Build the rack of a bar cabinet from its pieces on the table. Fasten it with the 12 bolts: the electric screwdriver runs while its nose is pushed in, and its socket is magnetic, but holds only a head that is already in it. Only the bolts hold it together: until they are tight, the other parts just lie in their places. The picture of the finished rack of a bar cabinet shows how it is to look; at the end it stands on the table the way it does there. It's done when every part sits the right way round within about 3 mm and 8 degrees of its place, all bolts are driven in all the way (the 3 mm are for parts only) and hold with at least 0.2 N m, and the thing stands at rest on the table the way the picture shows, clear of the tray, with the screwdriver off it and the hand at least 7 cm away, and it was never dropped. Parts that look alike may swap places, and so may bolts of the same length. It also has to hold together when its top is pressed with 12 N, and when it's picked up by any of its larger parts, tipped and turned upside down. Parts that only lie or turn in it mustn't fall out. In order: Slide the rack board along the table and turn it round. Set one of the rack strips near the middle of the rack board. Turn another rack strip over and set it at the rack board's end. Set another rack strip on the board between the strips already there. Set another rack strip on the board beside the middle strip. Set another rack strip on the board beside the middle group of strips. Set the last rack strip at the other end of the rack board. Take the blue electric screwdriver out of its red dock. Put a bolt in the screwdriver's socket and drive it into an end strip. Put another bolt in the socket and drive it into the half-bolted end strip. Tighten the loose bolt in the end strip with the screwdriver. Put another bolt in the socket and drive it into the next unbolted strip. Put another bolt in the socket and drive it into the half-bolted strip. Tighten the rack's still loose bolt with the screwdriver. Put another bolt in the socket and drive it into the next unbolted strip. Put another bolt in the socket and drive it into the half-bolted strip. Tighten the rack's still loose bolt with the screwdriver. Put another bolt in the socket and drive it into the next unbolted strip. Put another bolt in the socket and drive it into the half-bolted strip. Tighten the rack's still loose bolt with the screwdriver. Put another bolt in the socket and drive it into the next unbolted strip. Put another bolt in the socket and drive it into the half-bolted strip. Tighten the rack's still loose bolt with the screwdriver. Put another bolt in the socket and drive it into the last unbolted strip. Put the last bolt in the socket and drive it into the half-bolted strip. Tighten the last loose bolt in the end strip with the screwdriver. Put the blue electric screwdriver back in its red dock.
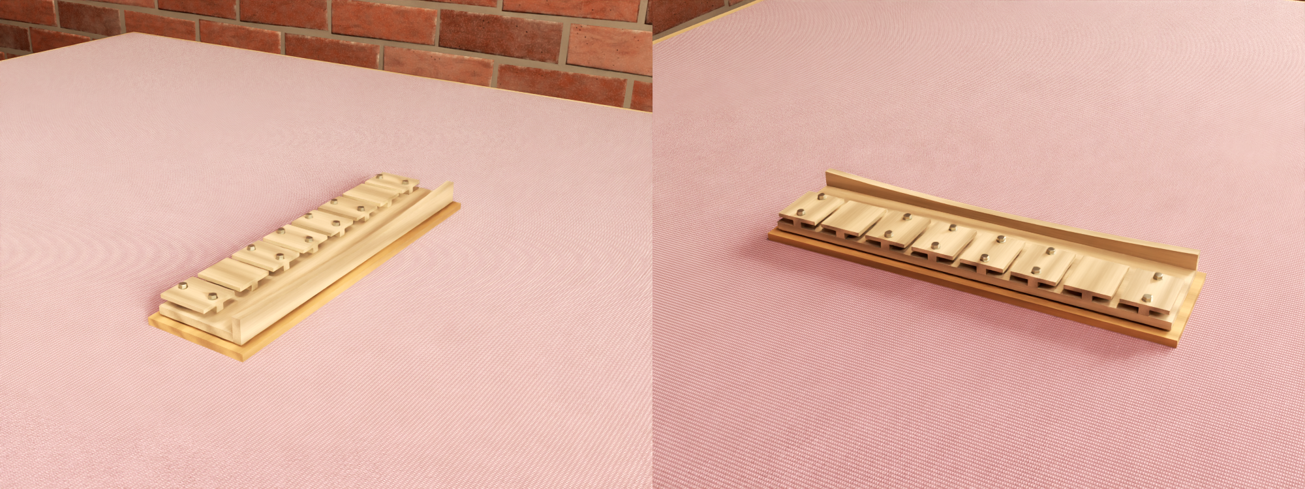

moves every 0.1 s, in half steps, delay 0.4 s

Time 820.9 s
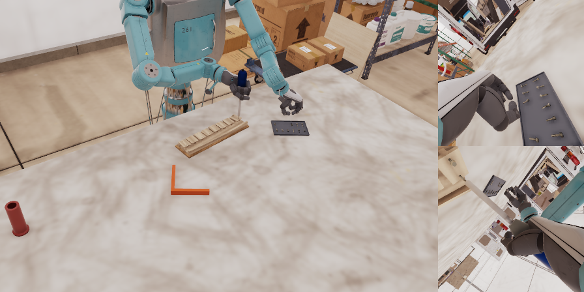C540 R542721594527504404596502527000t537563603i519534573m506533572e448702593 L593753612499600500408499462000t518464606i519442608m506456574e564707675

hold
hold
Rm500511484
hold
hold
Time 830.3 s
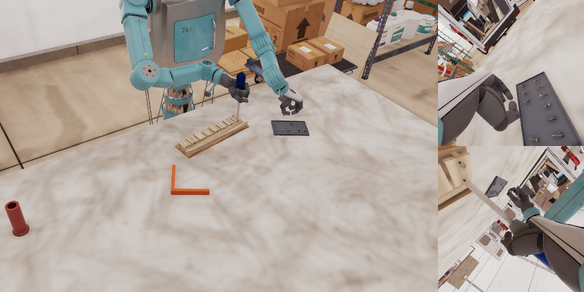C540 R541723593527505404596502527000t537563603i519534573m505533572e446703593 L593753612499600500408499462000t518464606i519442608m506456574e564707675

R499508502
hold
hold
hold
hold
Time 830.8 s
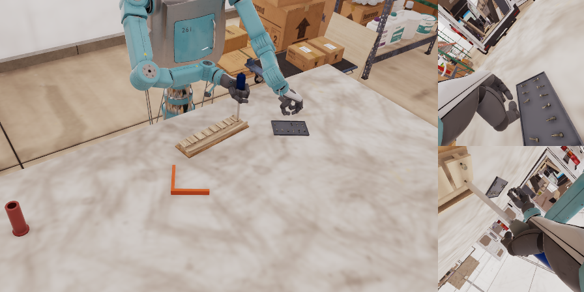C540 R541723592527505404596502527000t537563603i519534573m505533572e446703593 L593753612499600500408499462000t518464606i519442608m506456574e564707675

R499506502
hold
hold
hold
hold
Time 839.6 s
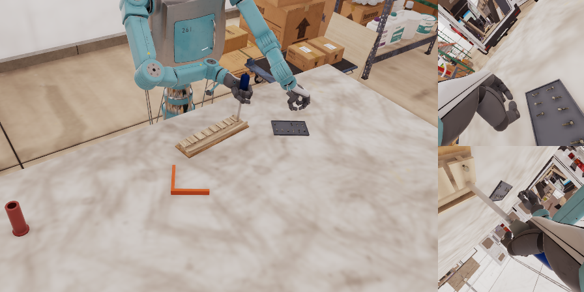C540 R545724594526505404595514527000t537563603i520534573m506533572e451702594 L601751618499600500408499462000t518464606i519442608m506456574e570707681

R532508509494500527500
R526506507495498522500e537482511
R518500505498500515500
R508494502501500507500
R497488498502500497500
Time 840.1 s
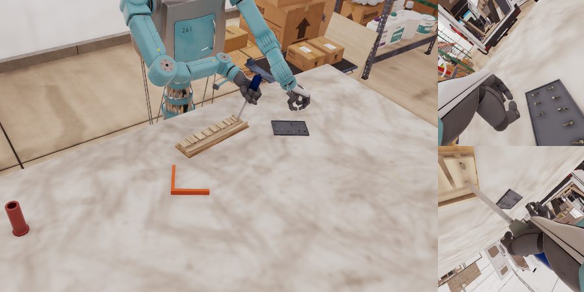C540 R554726596525504403588540524000t537563603i519534573m506533572e464699598 L601751618499600500408500462000t518464606i519442608m506456574e570707681

R484484496504500489500
R474482493507500479500
R468482491510500474500
R464484491510500469500
R462486490509500466500
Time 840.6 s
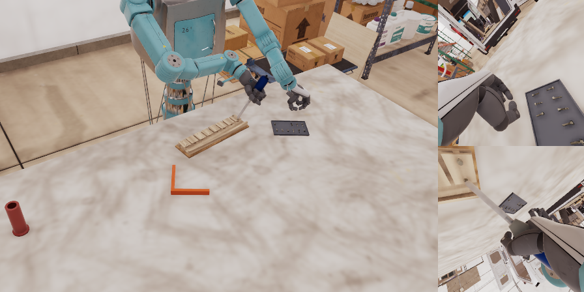C540 R557726597525503403583550523000t537563603i519534573m506533572e469696599 L601751618499600500408499461000t518464606i519442608m506456574e570707681

R462490490509500466500m500511484
R464490491509500468500e454510488
R463492498507500474500
R463494505506502481500
R467496514505502487500
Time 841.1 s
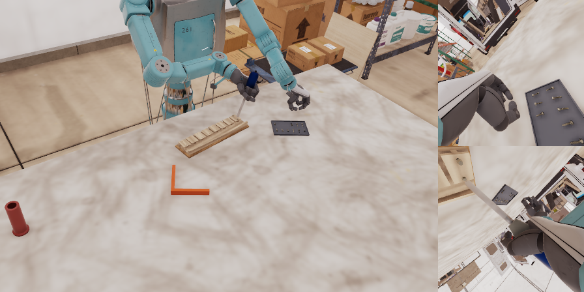C540 R549722595526505403593527526000t537563603i519534573m506533572e457699594 L601751618499600500408499462000t518464606i519442608m506456574e570707681

R471496518504500493500
R482500515502500497500
R490502510
R497504505
hold
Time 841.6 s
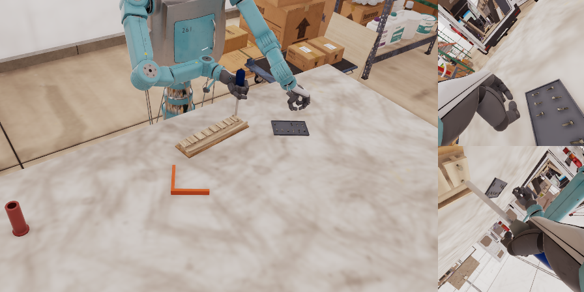C540 R539720595526505404596504527000t537563603i519534573m506533572e447703593 L601751618499600500408499462000t518464606i519442608m506456574e570707681

R500502500
hold
hold
hold
hold
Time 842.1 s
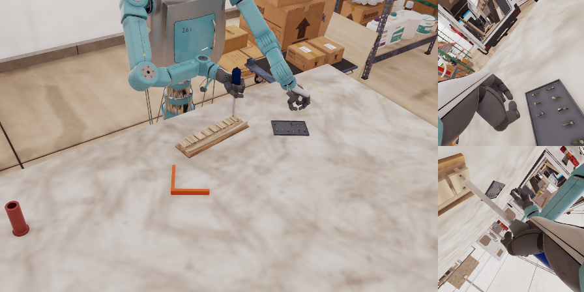C540 R537721598527505404596503527000t537563603i519534573m506533572e445704594 L601751618499600500408499462000t518464606i519442608m506456574e570707681

hold
hold
hold
hold
hold
hold
hold
hold
hold
hold
Rm500511485
hold
hold
hold
hold
hold
hold
hold
hold
hold
hold
hold
hold
hold
hold
hold
hold
hold
hold
Ri503513482
hold
hold
hold
hold
hold
hold
hold
hold
hold
hold
hold
hold
hold
hold
hold
hold
hold
hold
hold
hold
hold
Ri502513483
hold
hold
hold
Rm500511484
hold
hold
hold
hold
Ri502512482
hold
hold
hold
hold
hold
hold
hold
hold
Ri503512482
hold
hold
hold
hold
hold
hold
hold
hold
hold
hold
hold
hold
hold
Ri502512482
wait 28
R499500502
R499502502i503512481
R499504502
R501506503
hold
R500504500
R498504499
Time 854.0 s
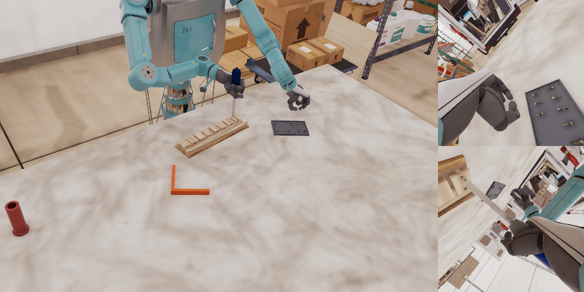C540 R536721598526505404596503527000t537563603i520534573m505533572e445704594 L601751618499600500408499462000t518464606i519442608m506456574e570707681

R498504499
R500504500
R500506500i502512482
R500508500
R500508500
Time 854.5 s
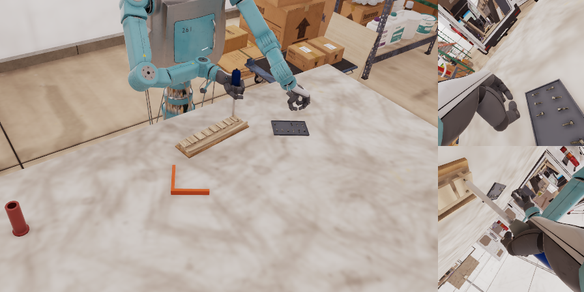C540 R536723598527505404596503527000t537563603i520534573m505533572e445705594 L601751618499600500408499462000t518464606i519442608m506456574e570707681

R500508500
R499508502
R499508502
hold
hold
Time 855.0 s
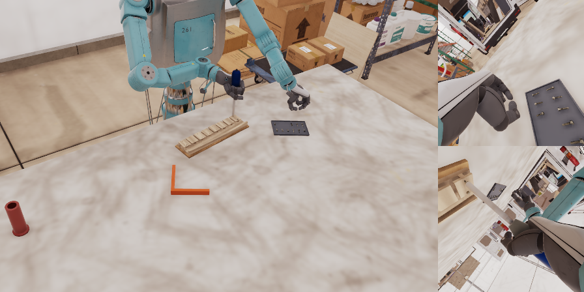C540 R537723598526506404596502527000t537563603i519534573m505533572e445705594 L601751618499600500408499462000t518464606i519442608m506456574e570707681

R500506500
R499506502
R499506502m501511484
hold
hold
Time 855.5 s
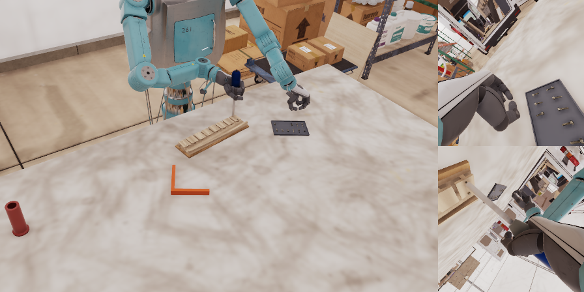C540 R537724598526506404596502527000t537563603i519534573m505533572e445705595 L601751618499600500408499462000t518464606i519442608m506456574e570707681

R499508502
hold
hold
R500508500
hold
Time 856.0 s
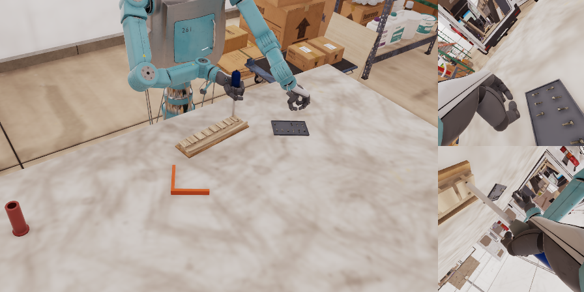C540 R536724598526506404596502527000t537563603i519534573m506533572e444705595 L601751618499600500408499462000t518464606i519442608m506456574e570707681

hold
Rm500511484
hold
hold
hold
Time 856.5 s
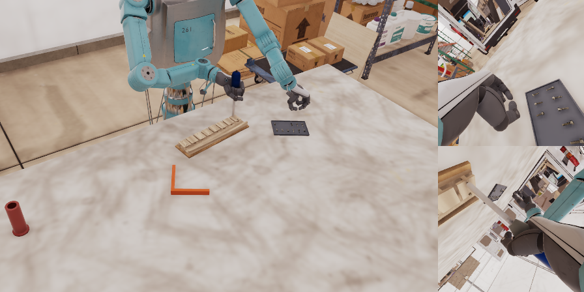C540 R537724598527506404596502527000t537563603i519534573m506533572e444706595 L601751618499600500408499462000t518464606i519442608m506456574e570707681

R499508502
Re504498500
hold
hold
R500508500i503513482
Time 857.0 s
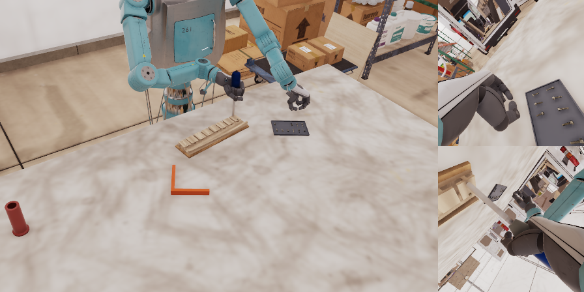C540 R537725598527506404596502527000t537563603i519534573m505533572e444706595 L601751618499600500408499462000t518464606i519442608m506456574e570707681

hold
hold
hold
hold
hold
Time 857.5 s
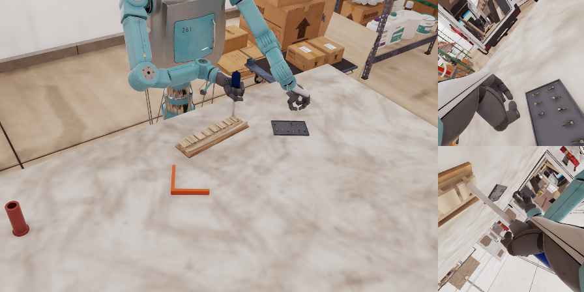C540 R537725598527506404596502527000t537563603i519534573m505533572e445705594 L601751618499600500408499462000t518464606i519442608m506456574e570707681

hold
hold
hold
hold
hold
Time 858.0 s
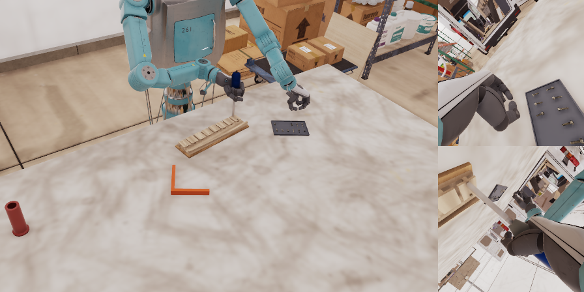C540 R537725598527506404596502527000t537563603i519534573m505533572e445705594 L601751618499600500408499462000t518464606i519442608m506456574e570707681

hold
hold
hold
hold
hold
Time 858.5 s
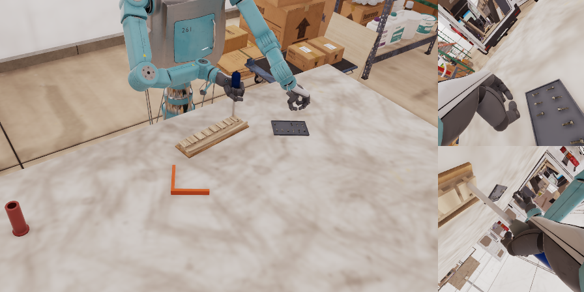C540 R537725598527506404596502527000t537563603i519534573m505533572e445705594 L601751618499600500408499462000t518464606i519442608m506456574e570707681

hold
hold
hold
hold
hold
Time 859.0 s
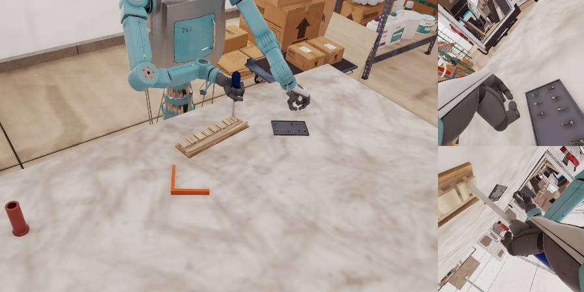C540 R537725598526506404596502527000t537563603i519534573m505533572e445705594 L601751618499600500408499462000t518464606i519442608m506456574e570707681

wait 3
R499504502i503512482
R502502501
R502500501499500502500
R505498503497500505500
R509498505498500508500
R516500504498500512500
R519500506495500518500
R526500507495500522500
R530502508493500526500
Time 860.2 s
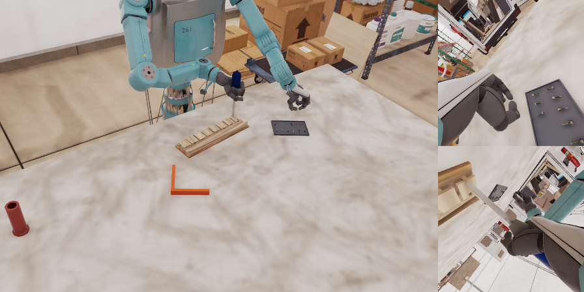C540 R537724598527506404596504527000t537563603i520534573m505533572e446705594 L601751618499600500408499462000t518464606i519442608m506456574e570707681

R533504507492500527500
R534506509493500528500i502512482
R532508509493500528500
R529508509494500527500
R525506509494500524500e540486511
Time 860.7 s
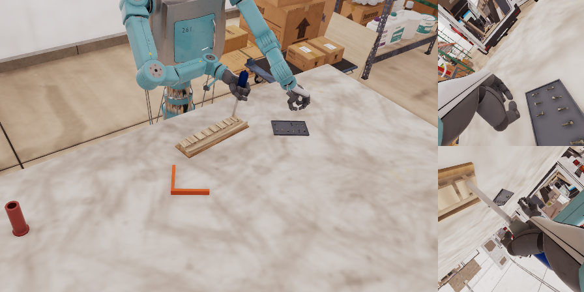C540 R543725599526505403594522526000t537563603i520534573m506533572e453703596 L601751618500600500408500461000t518464606i519442608m506456574e570707681

R521502507496500520500
R515498506497498514500
R507494504m501511485
R496490500504500497500
R486486497507500488500
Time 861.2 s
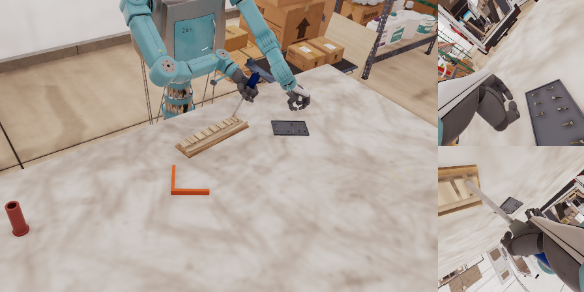C540 R551727602524504403586546523000t537563603i519534573m506533572e464701599 L601751618499600500408500462000t518464606i519442608m506456574e570707681

R478484495507500479500
R472482493507500474500
R468484491509500471500m500511484
R465488490510500469500
R463490489509500468500e451508485
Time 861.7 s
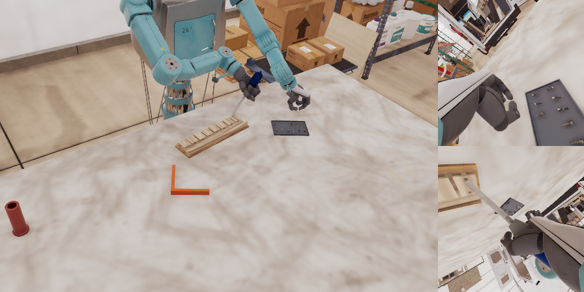C540 R551725602524505403584548524000t537563603i519534573m506533572e466700599 L601751618499600500408499462000t518464606i519442608m506456574e571707681

R463492489509502468500
R469494490508500473500
R475498491507500479500
R482498495504500484500m500511484
R488500498503500490500
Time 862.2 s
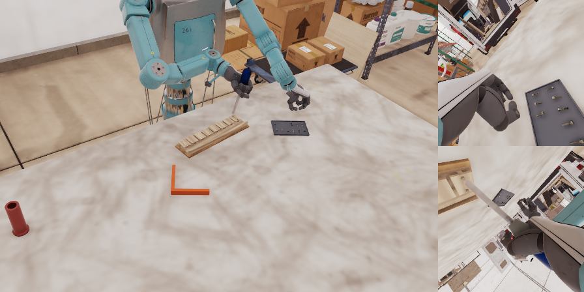C540 R543722600526505404594522526000t537563603i519534573m506533572e454702595 L601751618499600500408499462000t518464606i519442608m506456574e570707681

Ri502512481
R497500501501502498500
hold
hold
hold
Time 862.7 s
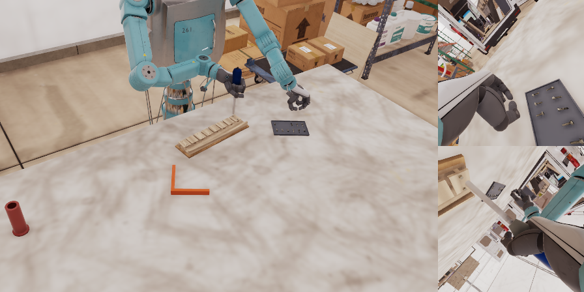C540 R537721598527505404596503527000t537563603i519534573m506533572e445704594 L601751618499600500408499462000t518464606i519442608m506456574e570707681

hold
hold
R500498500
hold
hold
hold
Rm499511484
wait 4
Rm500511484
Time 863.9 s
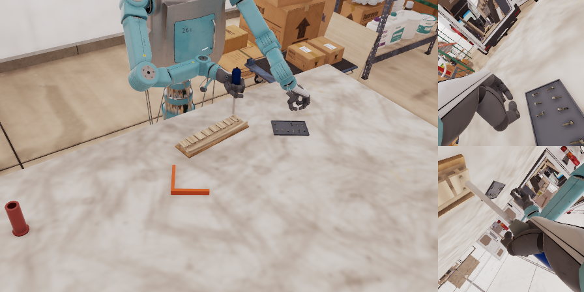C540 R537721598526505404596503526000t537563603i519534573m505533572e445705594 L601751618499600500408499462000t518464606i519442608m506456574e570707681

Ri503513482
hold
Rm501511485
hold
hold
hold
hold
hold
hold
hold
hold
hold
hold
Rm500511484
hold
hold
hold
hold
hold
hold
hold
Ri502513482
hold
Rm499511485
hold
hold
hold
hold
Rm500511485
hold
hold
Rm501511485
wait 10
Ri503513483
hold
hold
Rm500511484
L497500498498502499500
L491498495494504499500
L483500490493504501500
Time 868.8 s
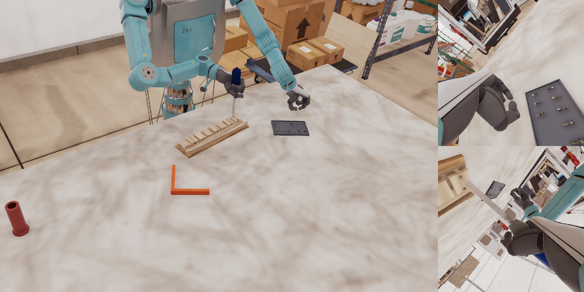C540 R536721598526505404596503526000t537563603i520534574m506533572e445705594 L601751618499600500408499462000t518464606i519442608m506456574e570707681

L475504484496502500500
L470508479
L470510479504498500500
Ri502512482 L477508483506496501500
L489506491504496500500
L497502496503498499500
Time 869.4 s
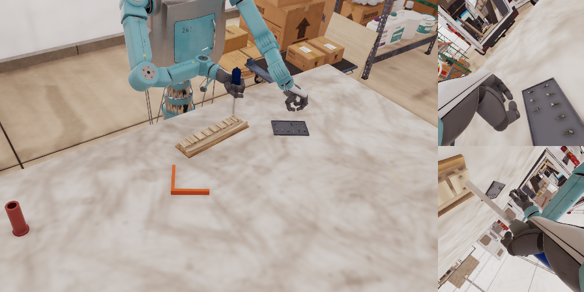C540 R537721598526505404596503526000t537563603i520534574m506533572e445705594 L598751615500600496407498464000t518464606i519442608m506456574e569708681

hold
Rm499511484
hold
hold
Rm500511484
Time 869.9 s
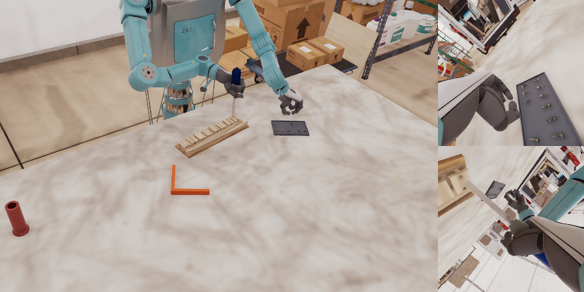C540 R536721598526505404596503526000t537563603i519534573m506533572e445705594 L593753612500600500408500461000t518464606i519442608m506456574e565707676

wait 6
Ri503512482m501511484
L500504500
L503510499
L505520496
L508528493
L508532493500498500500
L507532492
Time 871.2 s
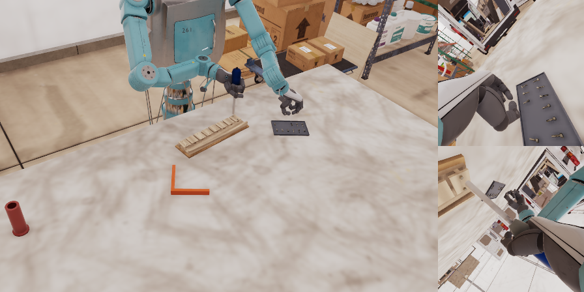C540 R536721598526505404596503526000t537563603i520534573m506533572e445705594 L594753612500600500408500462000t518464606i519442608m506456574e565707675

Rm500511484 L504526493
L504520497
L501514498
L498510499
L498508499
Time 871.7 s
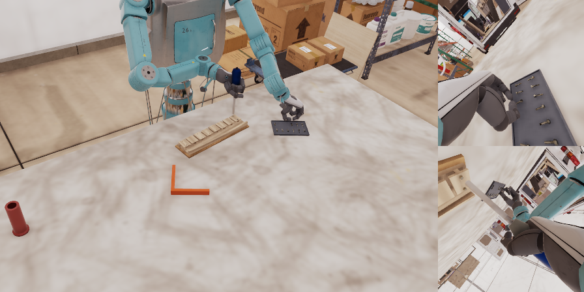C540 R537721598526505404596503526000t537563603i520534573m506533572e445705594 L595760610500600500408500461000t518464606i519442608m506456574e563706673

L500506500
hold
hold
Ri502512481 Li500499501
Rm499511484 L500502500
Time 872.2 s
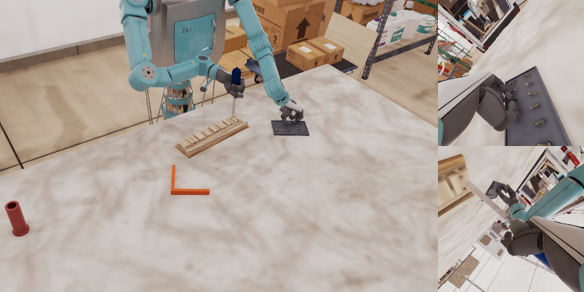C540 R536721598526505404596503526000t537563603i520534573m506533572e445705594 L596764610500600500408500461000t518464606i519442608m506456574e561706672

hold
Li499499501
hold
Lt500496500i500504501
Rm500511484
Lt500496500i501505500
Lt500497500i501504500
Lt500497500
Rm501511484 Lt500500499i500501499
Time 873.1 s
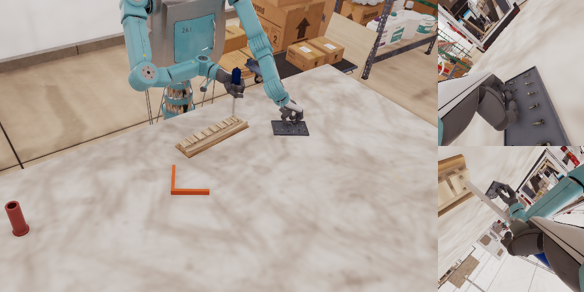C540 R536721598526505404596503526000t537563603i519534573m505533572e445705594 L596764610500600500408500461000t518463606i518443608m506456574e561706672

Lt500498498i500503498m500500498
Ri502513482 Lm500500497
Lt500497498m500500497
Lm500500497
Lm500500497
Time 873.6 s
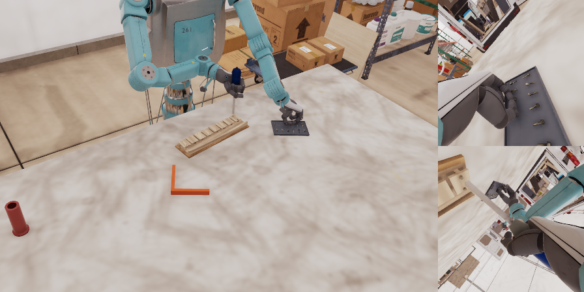C540 R536721598526505404596503526000t537563603i519534573m505533572e445705594 L596764610500600500408500461000t518460607i519447608m506457574e561706672

Lm500500497
Rm500511484 Lm500500497
Lm500500497
L499498502t500498499i500502500
L501494503m500499500
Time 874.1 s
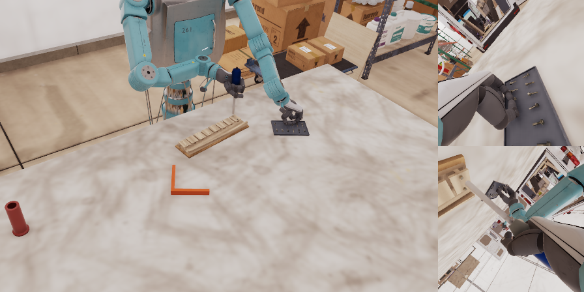C540 R536721598526505404596503526000t537563603i519534573m506533572e445705594 L596764610500600500408500461000t518461606i519447607m506456570e561706672

L502488501i500501500m500500501
L501484498m500500502
L499484497
L498488499m500500502
Ri503513482 L500492500
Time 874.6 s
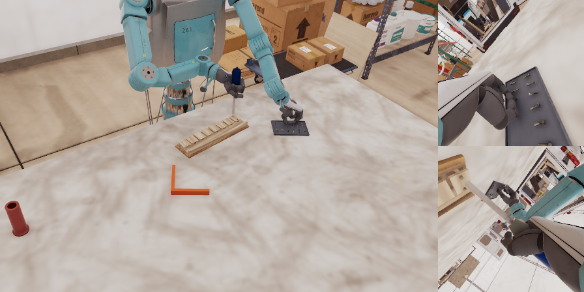C540 R536721598526505404596503526000t537563603i519534573m506533572e445705594 L596764610500600500408500461000t518461606i519448608m506456566e562706672

hold
Lm500500501
hold
hold
hold
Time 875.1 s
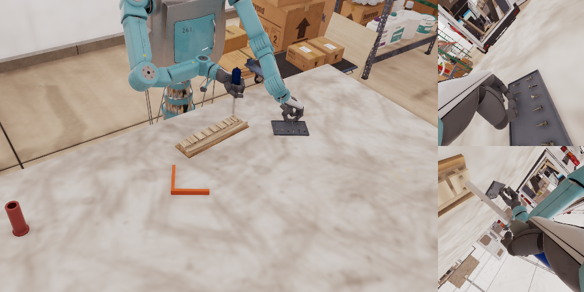C540 R536721598526505404596503526000t537563603i519534573m506533572e445705594 L596760610500600500408500461000t518460606i519447608m507456569e562706672

hold
hold
hold
Lm500500501
hold
Lt500499500
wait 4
R502494501 L500496500501504507500i500502499
R503488499 L497492501498510515500
R504480500 L496486503498516529500
